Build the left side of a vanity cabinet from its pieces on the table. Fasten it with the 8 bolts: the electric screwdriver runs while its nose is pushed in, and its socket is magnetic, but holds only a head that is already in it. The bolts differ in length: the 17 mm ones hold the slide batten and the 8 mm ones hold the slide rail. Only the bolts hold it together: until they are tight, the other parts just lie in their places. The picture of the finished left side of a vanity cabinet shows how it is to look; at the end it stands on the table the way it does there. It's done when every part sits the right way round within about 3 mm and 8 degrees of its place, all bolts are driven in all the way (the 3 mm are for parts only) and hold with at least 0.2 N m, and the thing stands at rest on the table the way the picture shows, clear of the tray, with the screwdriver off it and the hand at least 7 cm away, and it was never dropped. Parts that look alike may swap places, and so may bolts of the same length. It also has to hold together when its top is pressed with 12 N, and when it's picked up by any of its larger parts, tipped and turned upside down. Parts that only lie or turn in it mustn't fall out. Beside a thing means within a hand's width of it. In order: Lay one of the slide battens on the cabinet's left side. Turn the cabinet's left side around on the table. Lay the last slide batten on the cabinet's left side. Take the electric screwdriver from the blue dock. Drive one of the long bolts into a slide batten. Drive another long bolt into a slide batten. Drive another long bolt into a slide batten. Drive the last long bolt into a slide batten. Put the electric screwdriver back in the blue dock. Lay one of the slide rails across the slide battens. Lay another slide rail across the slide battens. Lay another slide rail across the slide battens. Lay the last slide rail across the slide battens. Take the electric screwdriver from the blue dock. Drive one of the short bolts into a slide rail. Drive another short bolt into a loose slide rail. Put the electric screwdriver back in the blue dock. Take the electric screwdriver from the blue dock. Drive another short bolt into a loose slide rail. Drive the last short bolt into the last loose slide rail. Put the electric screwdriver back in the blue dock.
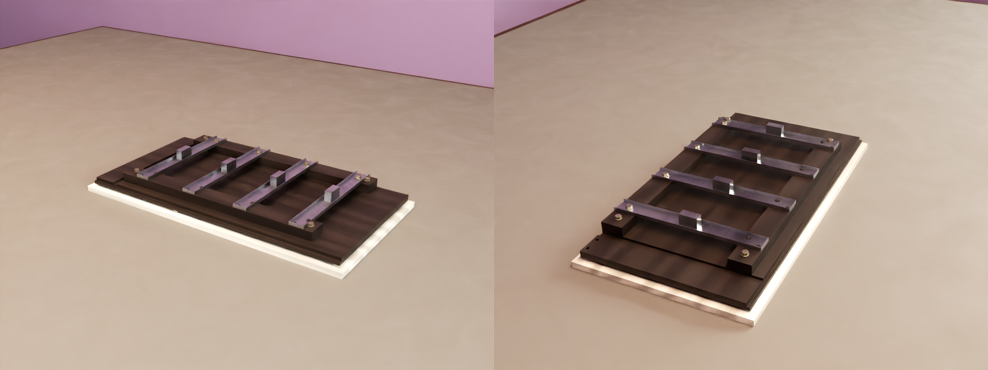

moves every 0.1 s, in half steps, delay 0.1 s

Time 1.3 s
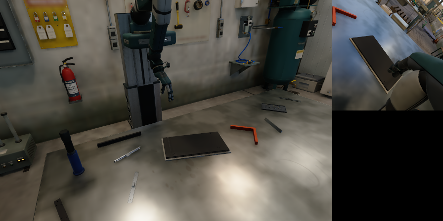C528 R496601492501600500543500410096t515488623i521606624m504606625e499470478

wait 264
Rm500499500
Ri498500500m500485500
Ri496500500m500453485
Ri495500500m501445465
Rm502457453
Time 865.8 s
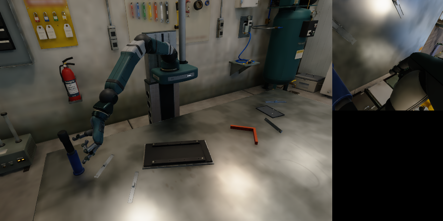C528 R410611389418545465554542428072t516488623i516605623m506544575e469530496

Rt499502501i500499501
R500504503497504494500t500512501i500481502
R501508507496512484500i500482502
R504516510495522474500t500512501
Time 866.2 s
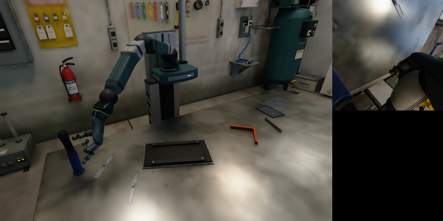C528 R410612390419549468553539425057t515496625i515590626m506544574e468530496

R507522516494530464500t500508499i500490499
R506526519492536459500t500506499i500489500
R506528521490540457500t500509499i500488500
R505530523492542459500t500512500i500490500
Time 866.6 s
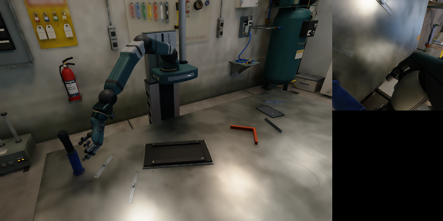C528 R412618394429569483541520411040t516506625i516578625m506544574e468530496

R506532524492542459500t500511500i500495500
R506530524492542459500t500511500i500496500
R506530524493544460500t500499500i500499500
R503530524493544460500t500509499i501487498m500500498
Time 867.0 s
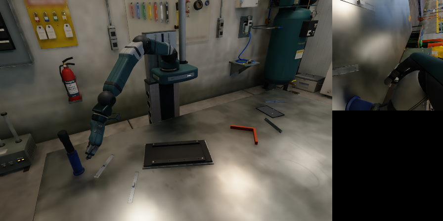C528 R413624399447585496519507402026t515518624i516572625m506544574e466531497

R502532526491544461500t502522495i503475493m500500497
R503532524491544464500t502533491i504468488m500500497
R503530524493542466500t499498501i498510502m500500502
R504524519494536473500i497522506
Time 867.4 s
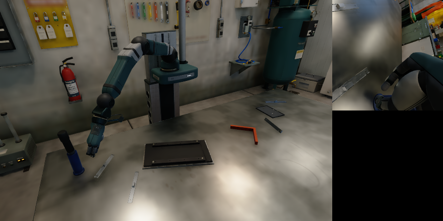C528 R415631404472596504488500401000t517538620i520548619m506544572e464532497

R501518513495526480500
R501510507498516489500i498508501
Ri499502500
R500500500
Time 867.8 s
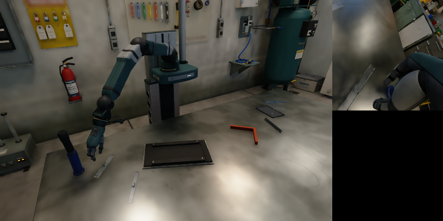C528 R416635407485599504472500404020t515522625i516571625m506544575e463533498

hold
hold
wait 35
R504504499
R517516495499498499500
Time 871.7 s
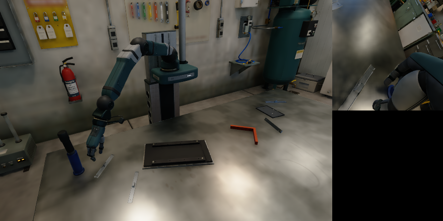C528 R416635406485599504472500404021t515522625i515571625m506544575e463533497

R529528493497498500500
R529534493496496501500
R524534494
R516530496
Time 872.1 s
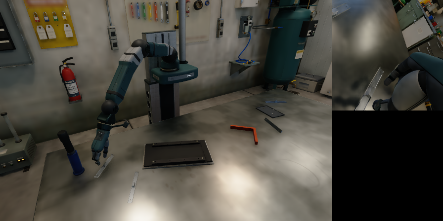C528 R422642405484599502474498403021t515522625i515571625m506544575e465536496

R508524500
R503514503
hold
R500500500
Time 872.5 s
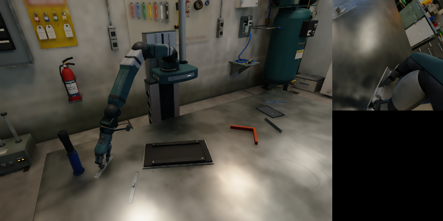C528 R422645405484599502474498403021t515522625i515571625m506544575e465538495

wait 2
R500500500
R500502500
R500504500
R501506499
hold
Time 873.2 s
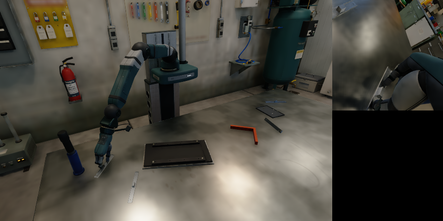C528 R422645405484599502474498403021t515522625i515571625m506544575e465539495

R500504500500500500500
Rt501501500
hold
hold
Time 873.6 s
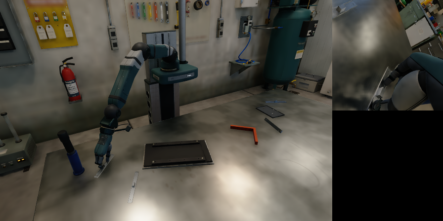C528 R422645405484599502474498403021t515522625i515571625m506544575e465539495

Rt501504500i500498500
R501506499t501504499m500500499
Rt501508499i501494499m500500498
Rt501512498i501490498m500500497
Rt501510498m500500497
Rt501508498i500493498m500500497
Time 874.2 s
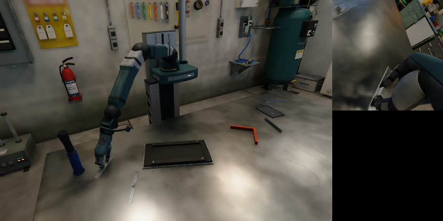C528 R422646405485599502474498403008t515531623i517562624m506544572e465539495

Rt500495501i499505501m500500502
Rt500493502i499507502m500500502
Ri499507502m500500504
Rt501501500i500499500m500500501
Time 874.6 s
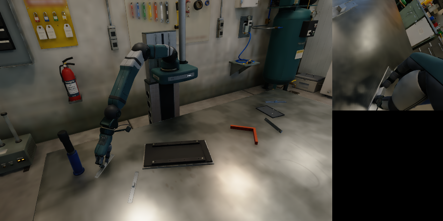C528 R422646405484599502474498403012t515529624i516567625m506544573e465539495

Rt501507498i501492498m500500498
Rt501510497i501489497
Rt501509498m500500497
Rm500500497
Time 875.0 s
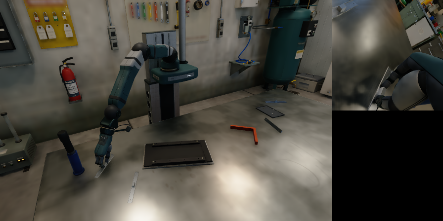C528 R422646405484599502474498403006t515532623i516561624m506544571e465539495

Rm500500497
Rm500500497
Rt501507499i501495499m500500497
Rm500500497
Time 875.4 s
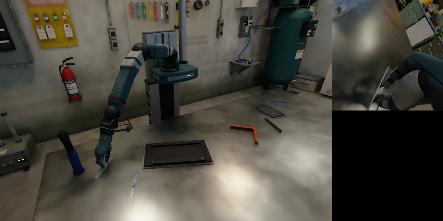C528 R422646405484599502474498403006t515532623i516561624m507544567e465539495

R499500499m500500497
Rt501508498i501494499m500500497
R500500500
Ri500493498m500501498
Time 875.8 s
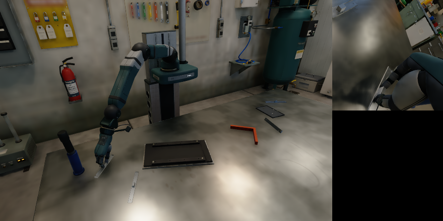C528 R422646405484599502474498403005t515533624i517561625m507544564e465539495

R500498500i500492498
hold
Rt500508498
R500498500i501491498
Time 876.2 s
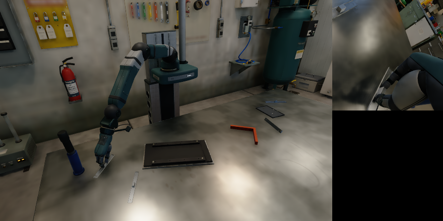C528 R422645405484599502474498403005t515533624i515561625m507545563e465539495

R500496497
Rt501509498
Ri502491497
hold
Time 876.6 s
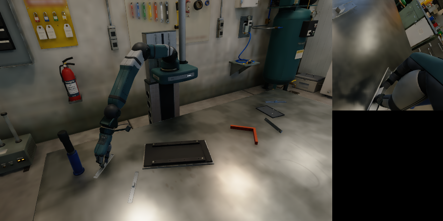C528 R422645404484599502474498403005t515533624i515561625m507545563e465539495

hold
Rt501510497i501491497
hold
hold
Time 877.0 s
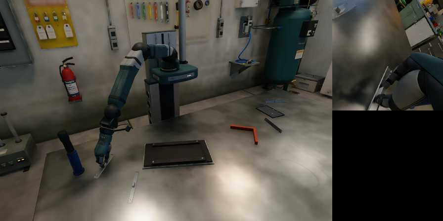C528 R422645404484599502474498403005t515533624i516561625m507545563e465539495

hold
hold
R501486501
R501462501
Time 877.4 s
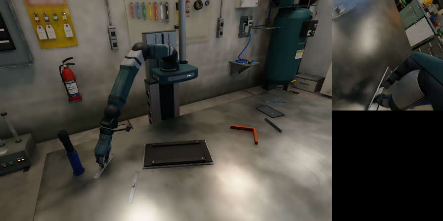C528 R422644404484599502474498403005t515533624i516561625m507545563e465538495

R508436500
R517418498500498500500
R541428500500494500500
R575460504500490500500
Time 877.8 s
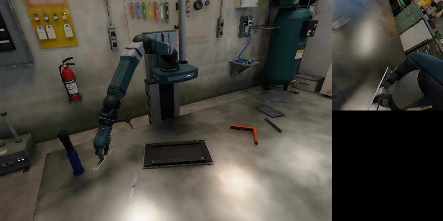C528 R428629405484599501477497403005t515533624i516561625m507545563e468526498

R602488509500486500500
R608498514501484499500
R610498518501484499500
R610498521500484500500
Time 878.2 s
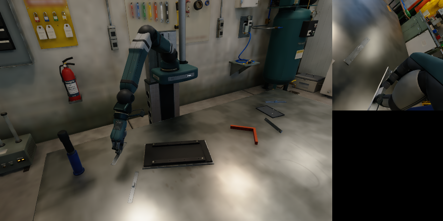C528 R451628408484599499488497401005t515533624i516561625m507545563e478517498

R612500527500484500500
R614500531501484499500
R609500532501484499500
R599502530501486499500
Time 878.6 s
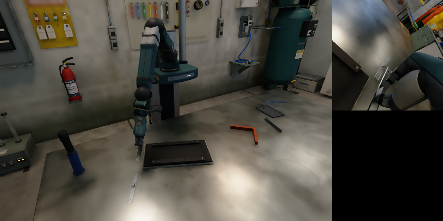C528 R473628414485599497500497400005t515533624i516561625m507545563e487510500

R578512525501488499500
R548526516
R521526505500498500500
R507514502
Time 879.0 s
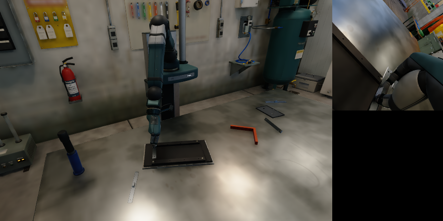C528 R481632417485599497504497400005t515533624i516561625m507545563e492510500

R503504500500500500500
hold
R500500500
hold
hold
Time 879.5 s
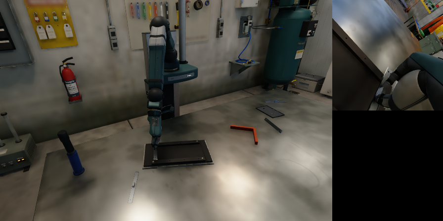C528 R481633417485599497504497400005t515533624i516561625m507545563e492510499

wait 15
R500504500
R500512503
R498522504
R497526506499502499500
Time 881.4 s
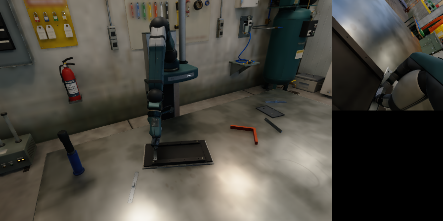C528 R481635417485599497504497400005t515533624i516561625m507545563e492512498

R497522506
R498512504
hold
hold
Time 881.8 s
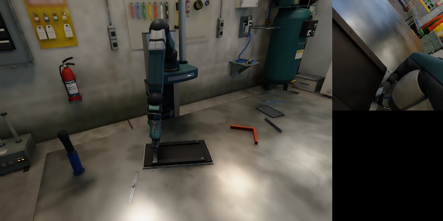C528 R481638418486599496503497400005t515533624i516561625m507545563e491513497

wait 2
R501502499
R500506497
R499508499
R499506499
R500504500
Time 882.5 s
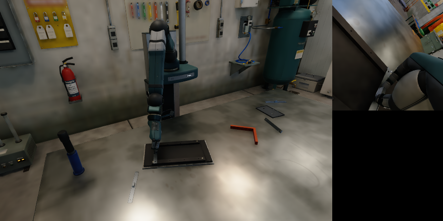C528 R481639417486599496503497400005t515533624i516561625m507545563e491514497

hold
R499504499
R497504500
R496504498t500510497
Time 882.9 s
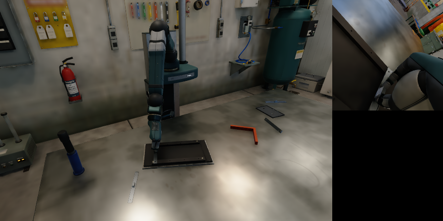C528 R481639417486599496503497400005t515533624i516561625m507545563e491515497

R499504499
R500504497
hold
R500504500
